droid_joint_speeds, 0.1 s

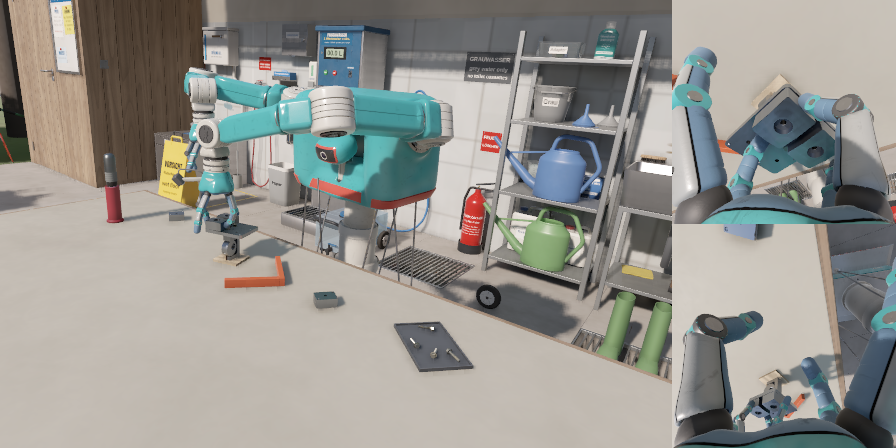R joints 85 71 -70 121 99 -88 -57, 395 -247 180, 0 1 -100, -58 81 1, 54, tips 0 -33 123, 96 0 109, 0 34 123, -96 0 108. L joints 100 19 -92 70 -78 75 4, 496 -6 101, 2 1 -100, 42 -91 0, 39, tips 0 26 123, 75 0 121, 0 -27 122, -82 0 119. Torso joints 376. Base. Camera 1041 986 470, -66 -69 -31, -73 68 6

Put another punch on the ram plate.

[0.00, 0.00, 0.00, 0.00, 0.00, 0.00, 0.00, 0.57, 0.000, 0.000, 0.000, 0.000, 0.000, 0.000, 0.000, 0.000, 0.000, 0.000, 0.000, 0.000, 0.00, 0.00, 0.00, -0.01, 0.00, 0.00, 0.00, 0.67, 0.000, 0.013, 0.001, 0.000, 0.000, 0.000, 0.000, -0.020, -0.010, 0.000, 0.000, 0.000, 0.000, 0.000, 0.000, 0.00]
